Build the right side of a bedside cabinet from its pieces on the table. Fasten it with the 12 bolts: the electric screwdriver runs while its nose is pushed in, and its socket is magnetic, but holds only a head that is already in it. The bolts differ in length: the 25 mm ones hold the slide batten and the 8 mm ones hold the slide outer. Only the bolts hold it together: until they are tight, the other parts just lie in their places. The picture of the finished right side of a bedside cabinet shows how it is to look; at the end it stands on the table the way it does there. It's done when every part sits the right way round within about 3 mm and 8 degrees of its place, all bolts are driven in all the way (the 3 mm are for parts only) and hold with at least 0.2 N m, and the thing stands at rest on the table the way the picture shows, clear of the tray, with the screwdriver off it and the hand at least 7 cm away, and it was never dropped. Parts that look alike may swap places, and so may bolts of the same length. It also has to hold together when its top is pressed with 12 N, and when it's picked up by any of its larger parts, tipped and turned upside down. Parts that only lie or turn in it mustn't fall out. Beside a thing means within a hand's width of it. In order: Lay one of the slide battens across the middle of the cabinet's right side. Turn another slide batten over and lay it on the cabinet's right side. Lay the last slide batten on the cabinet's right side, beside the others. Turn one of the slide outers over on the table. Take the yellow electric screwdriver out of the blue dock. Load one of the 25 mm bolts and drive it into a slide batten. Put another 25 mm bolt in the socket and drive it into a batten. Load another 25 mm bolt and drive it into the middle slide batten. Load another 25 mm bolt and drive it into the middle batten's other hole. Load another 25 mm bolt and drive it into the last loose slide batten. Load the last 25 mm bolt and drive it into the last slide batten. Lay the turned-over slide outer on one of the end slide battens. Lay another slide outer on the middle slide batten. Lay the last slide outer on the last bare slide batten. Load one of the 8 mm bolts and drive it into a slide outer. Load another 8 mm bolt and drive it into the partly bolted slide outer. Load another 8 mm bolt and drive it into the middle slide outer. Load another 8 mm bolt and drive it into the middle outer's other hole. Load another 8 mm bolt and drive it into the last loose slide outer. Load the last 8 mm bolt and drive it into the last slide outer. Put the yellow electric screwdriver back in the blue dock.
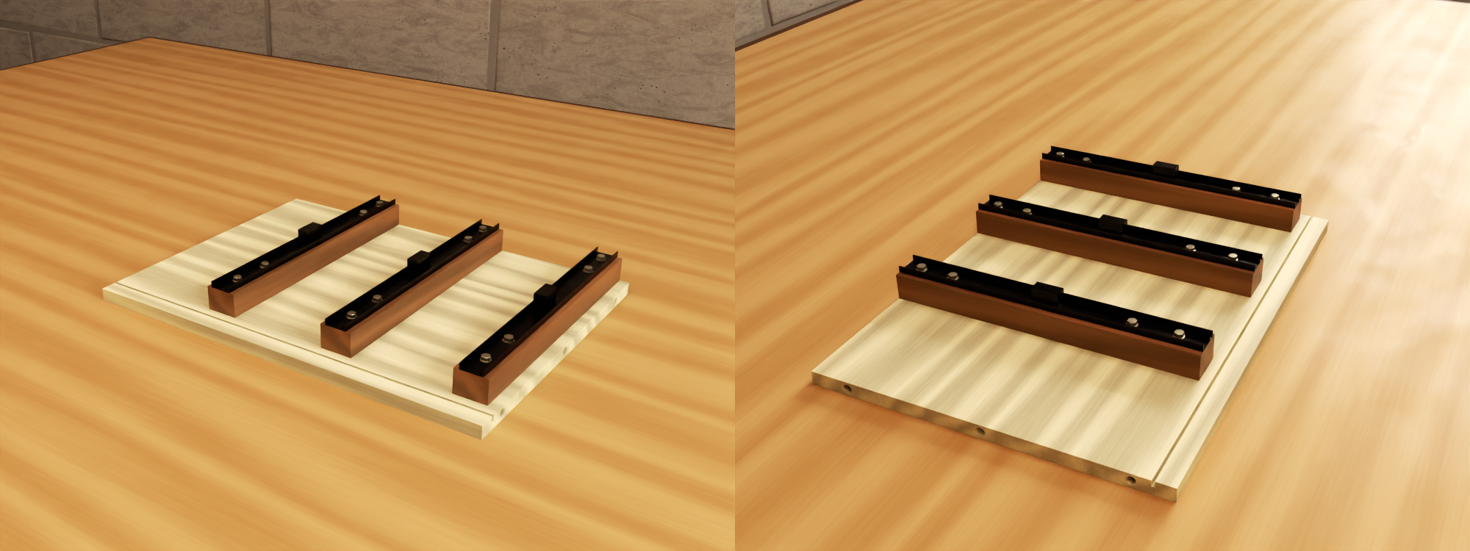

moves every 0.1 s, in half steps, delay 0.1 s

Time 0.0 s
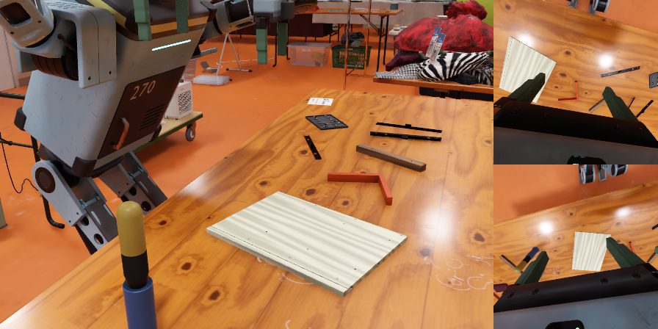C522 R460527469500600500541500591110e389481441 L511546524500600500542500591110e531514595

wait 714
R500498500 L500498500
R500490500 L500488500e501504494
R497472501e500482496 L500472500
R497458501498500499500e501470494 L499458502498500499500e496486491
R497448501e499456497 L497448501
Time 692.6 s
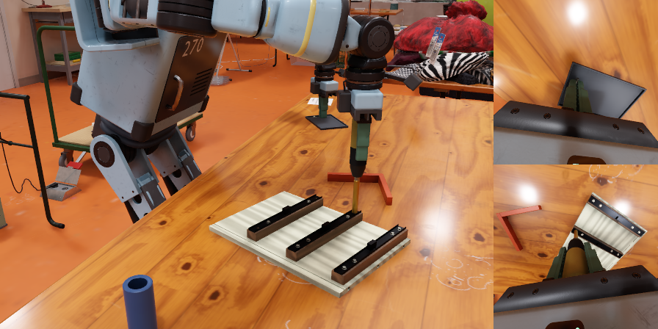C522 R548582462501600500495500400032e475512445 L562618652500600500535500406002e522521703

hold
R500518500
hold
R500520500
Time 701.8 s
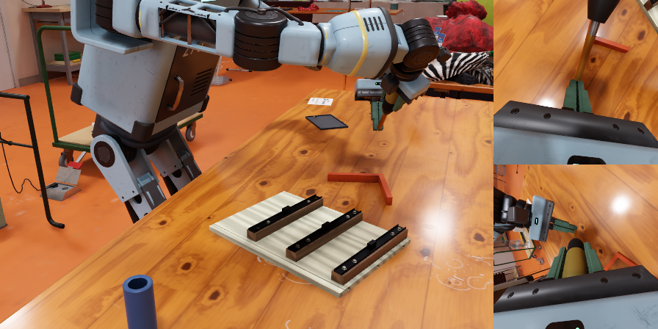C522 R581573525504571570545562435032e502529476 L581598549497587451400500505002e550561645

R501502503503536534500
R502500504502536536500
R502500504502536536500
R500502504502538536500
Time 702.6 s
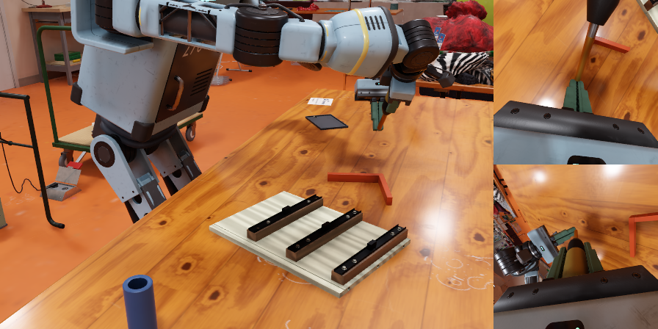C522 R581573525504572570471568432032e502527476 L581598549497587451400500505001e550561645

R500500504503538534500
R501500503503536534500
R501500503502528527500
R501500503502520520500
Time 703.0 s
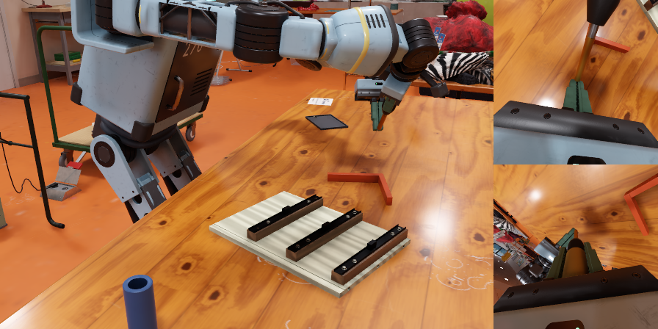C522 R581573525504572569440557444032e502526476 L581598549497587451400500505002e550561645

R501500503503512511500
hold
hold
hold
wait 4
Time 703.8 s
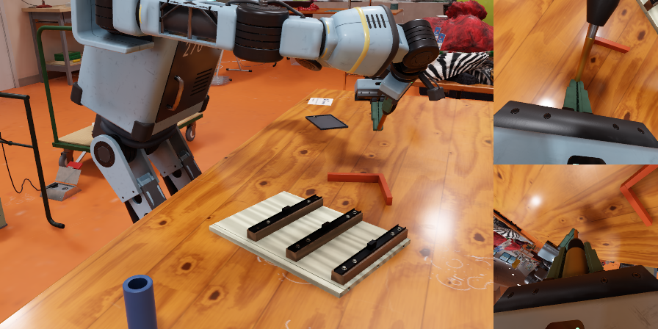C522 R581574525504572569435554447032e503526476 L581598549497587451400500505001e550561645

hold
hold
L499500497500500500514
L499500497500500500513
hold
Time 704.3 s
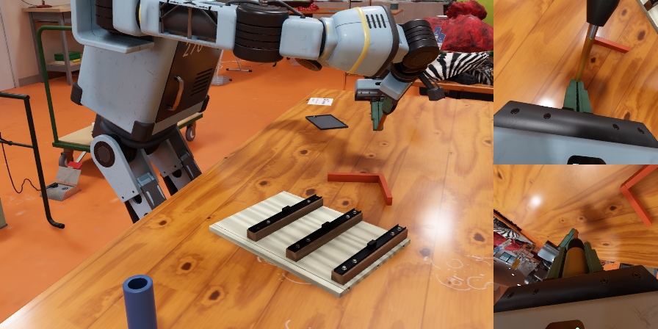C522 R581574525504572569435554448032e503526476 L581598549497587451400500505008e551561645

R500498500500500500500
hold
hold
hold
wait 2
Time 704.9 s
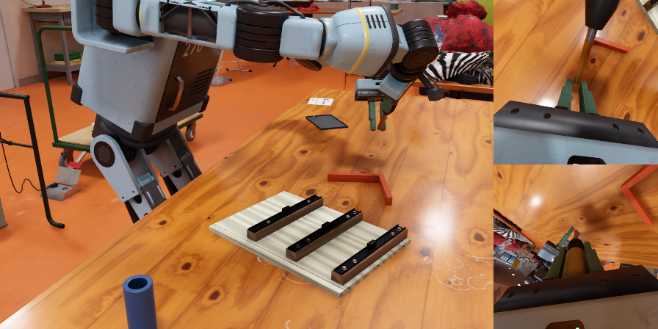C522 R581574525504572569435554448032e503526476 L581598548497587451400500505014e551561644

hold
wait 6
R499498497 L499498502
R499488490 L500490512
R496480479 L502482524498500499494
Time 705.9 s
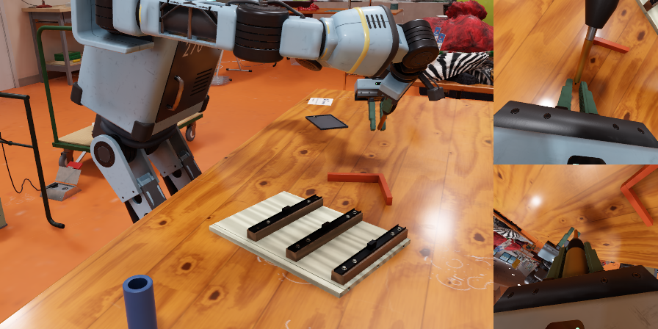C522 R581574525504572569435554447032e502526476 L581597549497587451400500505014e551561645

R484478469497496498500 L497480543501506498500
R467486459490494497500 L490486559505514496500
R447492449485490493500e458474435 L484498577509524489500
R430496439482486491500 L478512590513532487500
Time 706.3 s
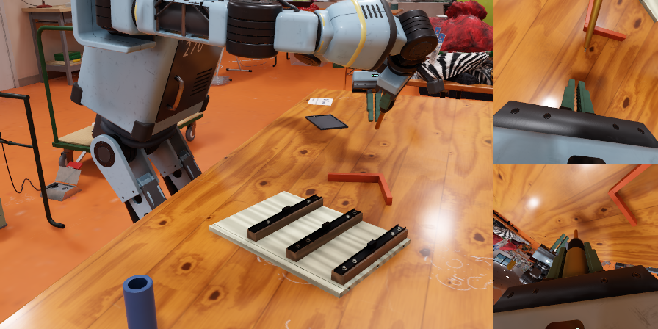C522 R576570517504575566437553443032e499524470 L580594559497588453401503512006e550559652

R420494431480484490500 L473518598514534485500
R418494427479484492500 L473520603515536486500
R419492425479482492500 L474518601515536486500
R420492424477482491500 L477518600514538488500
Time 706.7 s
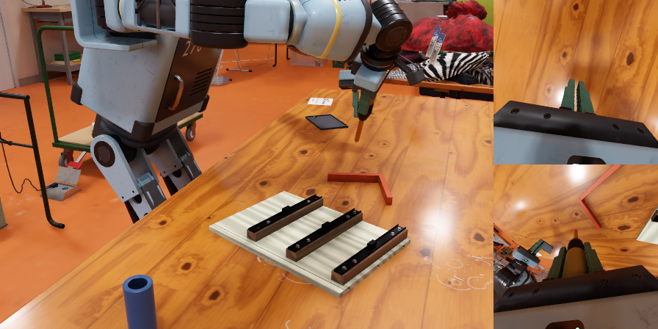C522 R559569502503584554449547428032e485518453 L575598581496593464408511538006e545554669

R419496425476482493500 L476516602514538488500
R417496429478482494500e426474456 L476514605514536488500
R417496429478482494500 L475514607513536489500
R419496425478482494500 L473514607514538492500
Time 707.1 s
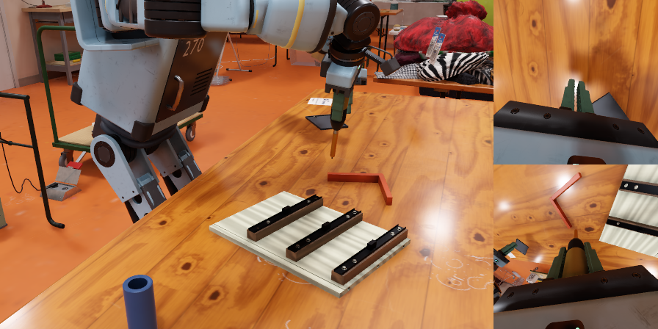C522 R539568484502593536463535414032e465511440 L569602607497597476426514566006e536542689

R420496424477480495500 L475514604516538493500
R418496423476480497500 L477516603516538493500
R418492423478480498500 L477516603516538493500
R419490421478480498500e416490484 L476516605515540495500
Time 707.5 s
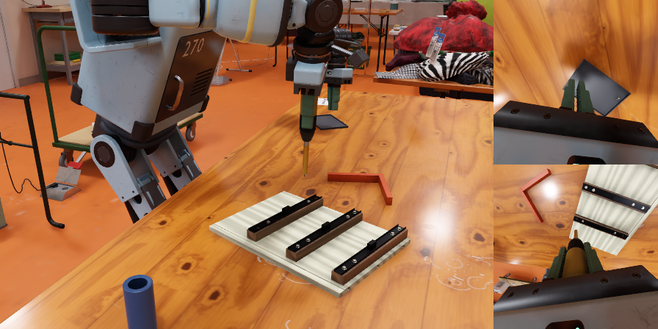C522 R521567468501598520478520405032e447510434 L564605629497599488449509586006e527528699

R419490421478480498500 L477514603515538495500
R419492425478480498500 L479516597515536495500
R429504436479484499500 L482530573511528497500
R445512448484488500500 L489538549508518498500
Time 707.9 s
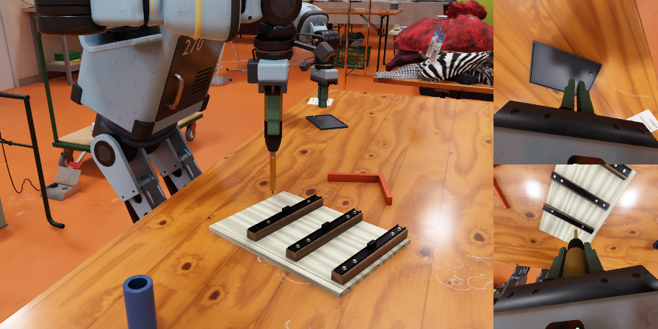C522 R506566454501600506490506401032e433509432 L560608648499600498472502596006e521517704

R469522470491492499500 L495536523504510498500
R490526489 L500526507
R499516497 L502514501
hold
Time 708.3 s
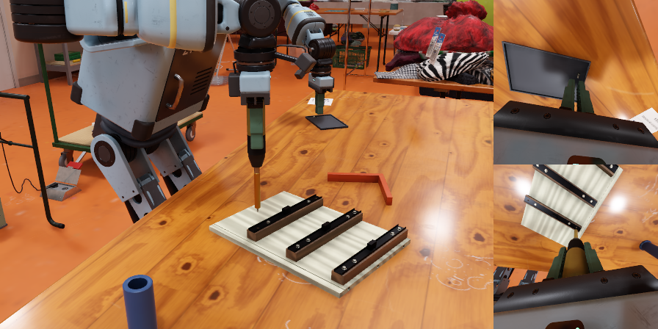C522 R500571448501600500495500400032e424512432 L559615652500600500478500598006e521517704

hold
hold
hold
hold
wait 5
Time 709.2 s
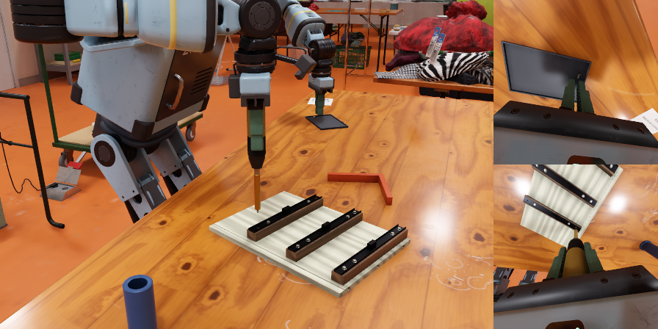C522 R500571448501600500495500400032e424512432 L559615652500600500478500597006e521517704

hold
hold
hold
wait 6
L498502499500500500506
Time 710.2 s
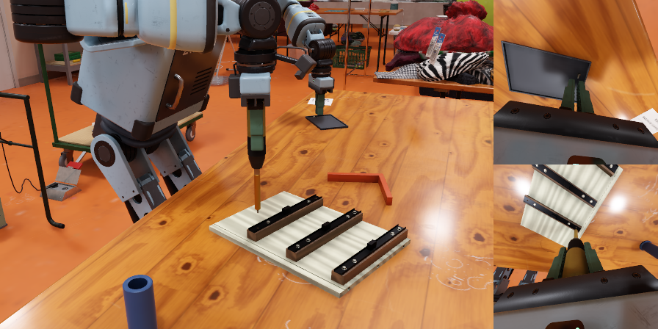C522 R500571448501600500495500400032e424512432 L559615652500600500478500597006e521517704

L497504498
L494506499
L494508499
L496508500
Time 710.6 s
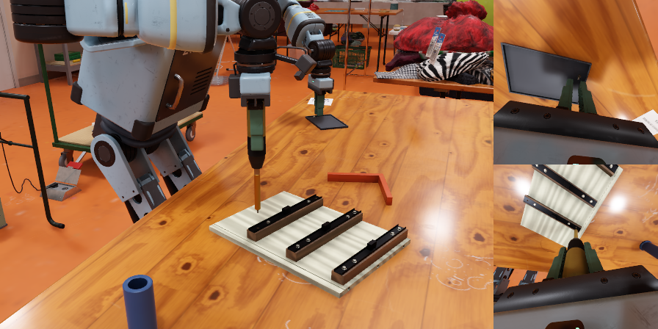C522 R500571448501600500495500400032e424512432 L558616652500600500478500597012e521518704

L498506499
L500504500
L500504500
L500504500
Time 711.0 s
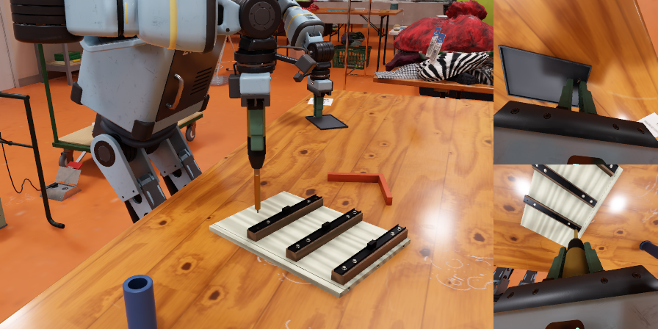C522 R500571448501600500495500400032e424512432 L558617651500600500478500597012e521518704

L500500500
hold
hold
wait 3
L500500500500500500496
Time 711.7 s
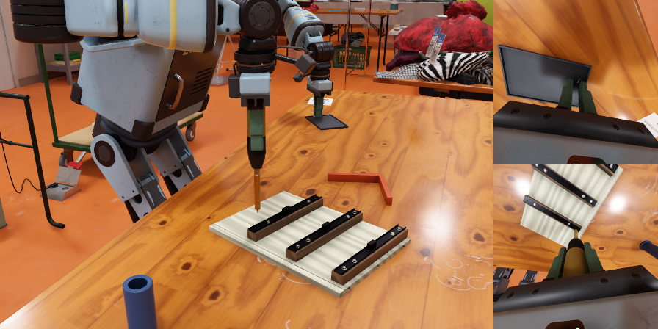C522 R500571448501600500495500400032e424512432 L558617651500600500478500597012e521518704

hold
hold
hold
hold
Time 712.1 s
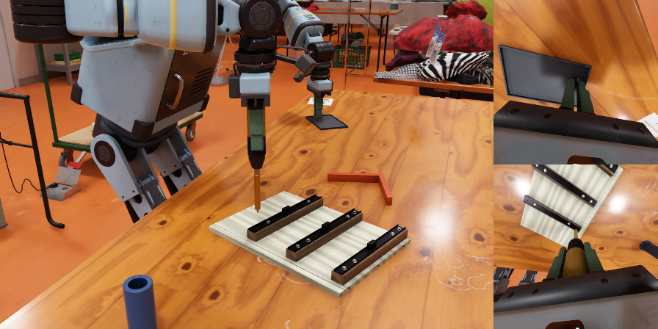C522 R500571448501600500495500400032e424512432 L558617651500600500478500597006e521518704

L499502502
L499506502
L500506500
L501504498500500500493
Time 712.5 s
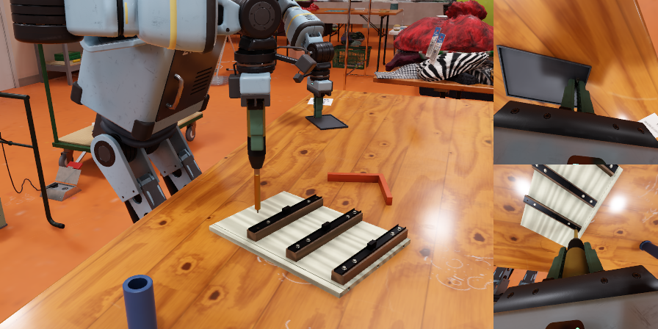C522 R500571448501600500495500400032e424512432 L557618652500600500478500597006e521519704

L500502500
hold
hold
hold
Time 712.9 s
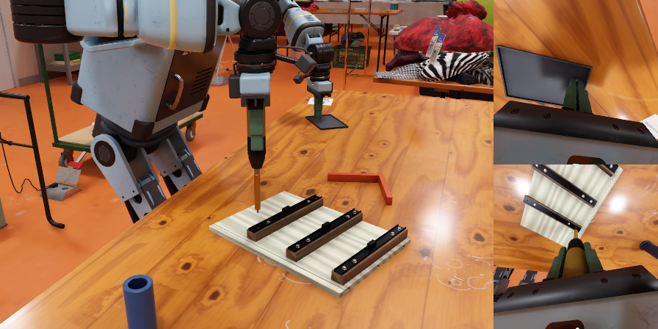C522 R500571448501600500495500400032e424512432 L558618651500600500478500597001e521519704

hold
hold
hold
hold
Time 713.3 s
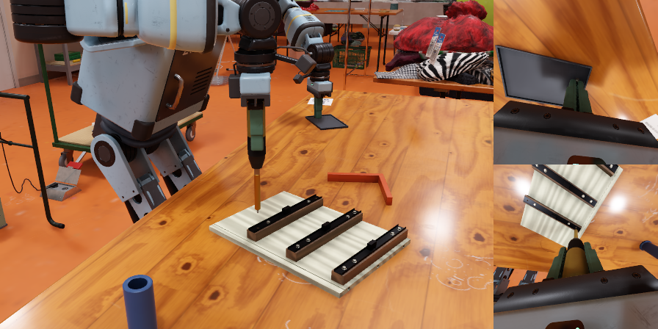C522 R500571448501600500495500400032e424512432 L558618651500600500478500597001e521519704

hold
hold
hold
hold
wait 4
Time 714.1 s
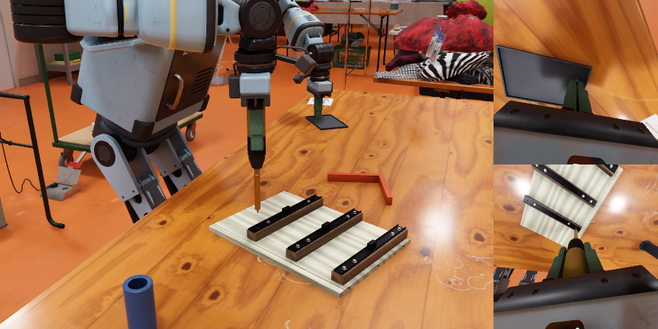C522 R500571448501600500495500400032e424512432 L558618652500600500478500597001e521519704

hold
hold
hold
hold
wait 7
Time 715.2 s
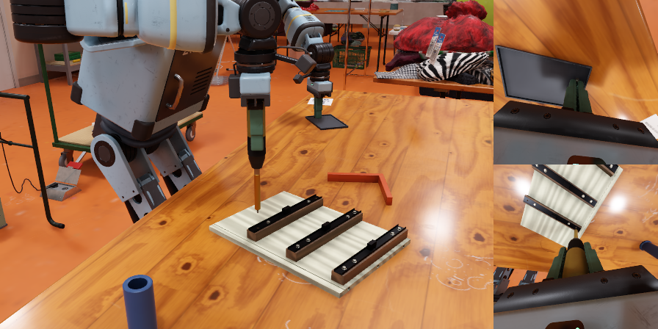C522 R500571448501600500495500400032e424512432 L558618652500600500478500597001e521519704

hold
hold
hold
R500500500
R500510500
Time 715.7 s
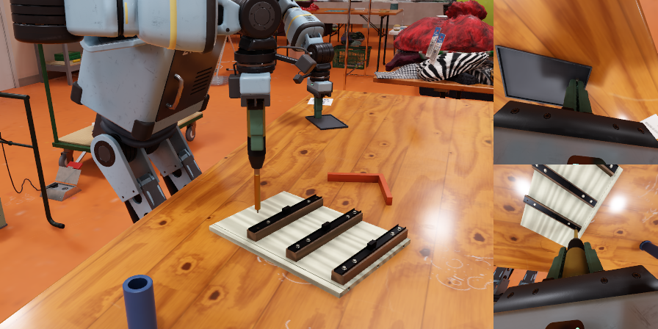C522 R500571448501600500495500400032e424512432 L558618652500600500478500597001e521519704

R500520500
R500526500
R499524502
R499518502
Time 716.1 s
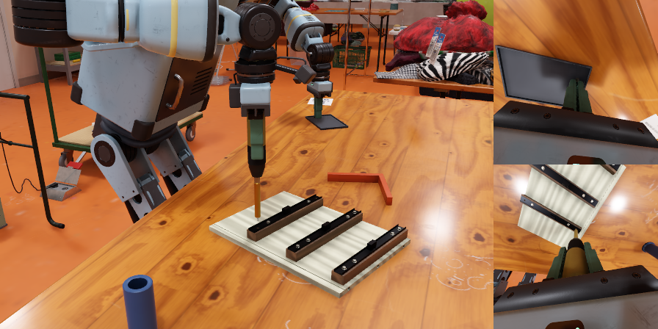C522 R500576448501600500495500400032e424513432 L558618652500600500478500597001e521519704

R500514500
R500510500
R498508499
R500504500
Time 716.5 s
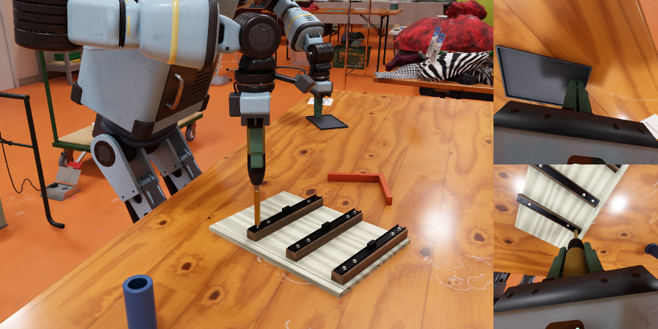C522 R500580448501600500495500400032e424514432 L557618652500600500478500597001e521519704

hold
R500498500
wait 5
R502498501
hold
hold
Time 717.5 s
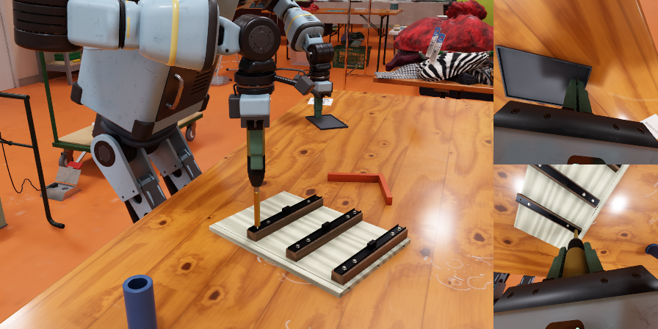C522 R500580448501600500495500400032e424514432 L557618652500600500478500597001e521519704

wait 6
R502502501
R502508501
R500510500
R500512500
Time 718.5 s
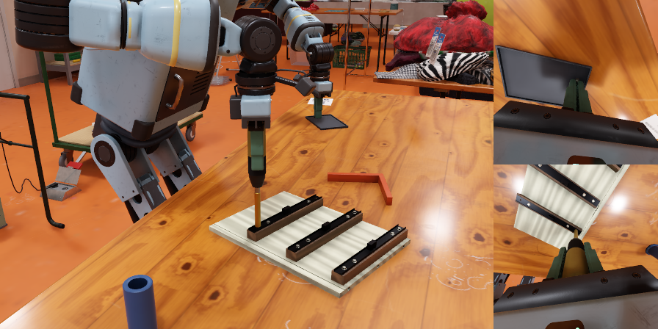C522 R500581448501600500495500400032e425514432 L557618652500600500478500597001e521519704

R500514500
hold
R500512500
hold
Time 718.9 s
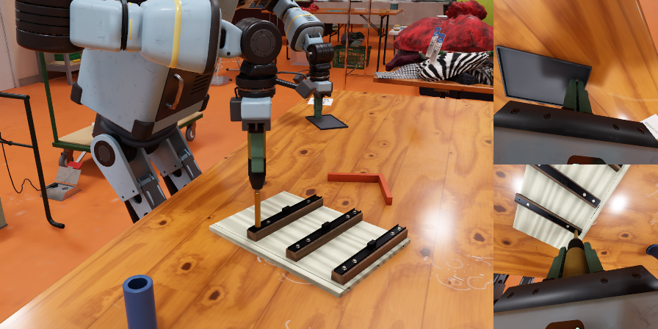C522 R500581448501600500495500400032e425515432 L557618652500600500478500597001e521519704

R500514500
hold
hold
hold
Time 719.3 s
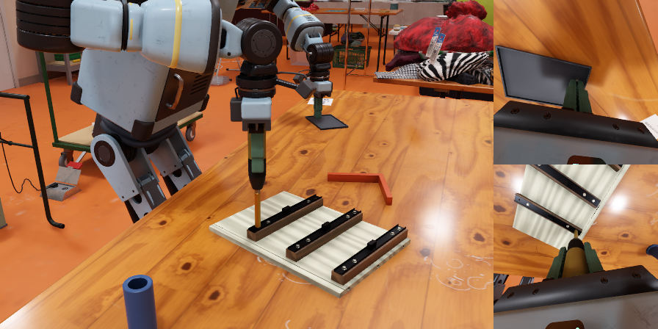C522 R500582448501600500495500400032e425515432 L557618652500600500478500597001e521519704

hold
R499514502
hold
hold
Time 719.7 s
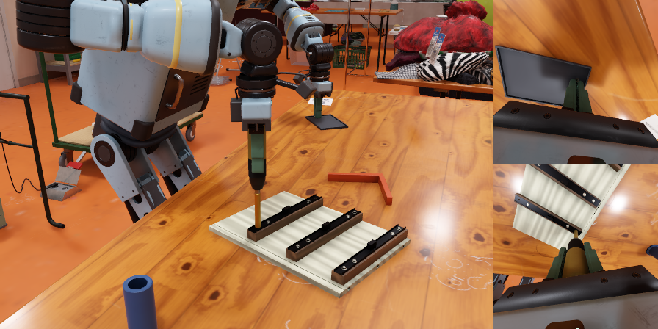C522 R500582448501600499495499400032e425515432 L557618652500600500478500597001e521519704

R500514500
hold
hold
R499516502
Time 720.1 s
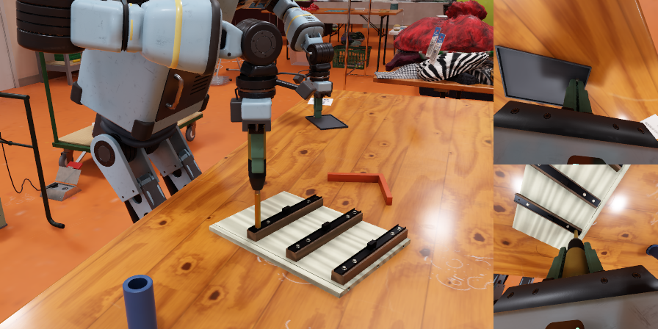C522 R500582448501600499495499400032e426515432 L557618652500600500478500597001e521519704

hold
hold
R500514500
hold
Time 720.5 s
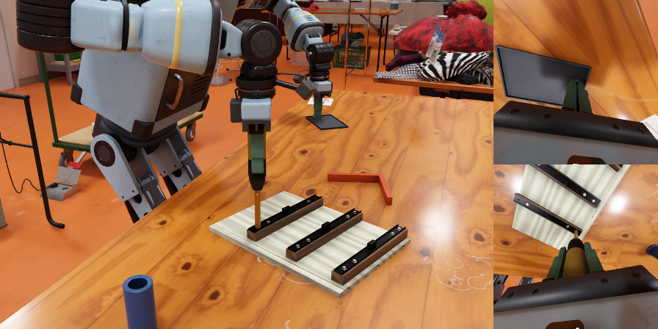C522 R500582448501600499495499400032e426515432 L557618652500600500478500597001e521519704

R500514500
hold
R500514500
hold
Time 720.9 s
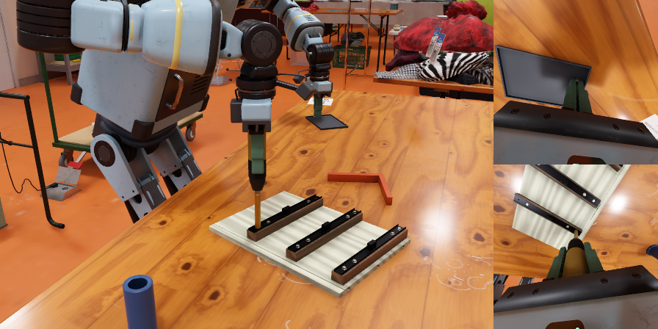C522 R500582448501600499495499400032e426515432 L557618652500600500478500597001e521519704

R498514499
hold
hold
hold
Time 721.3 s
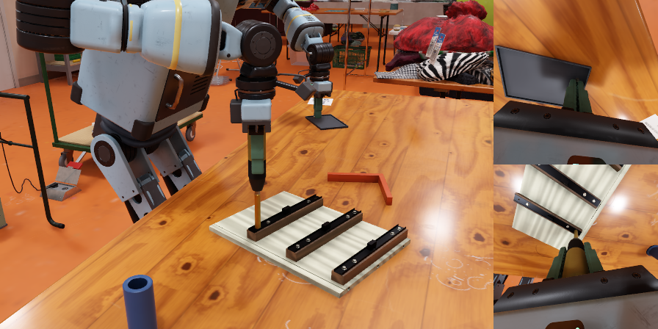C522 R500582448501600500496500400032e425515432 L557618652500600500478500597001e521519704

hold
R500516500
hold
hold
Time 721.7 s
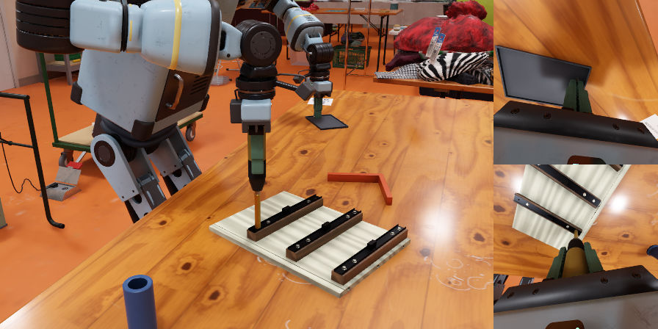C522 R500582448501600500495500400032e426515432 L557618652500600500478500597001e521519704

R500518500
hold
hold
hold
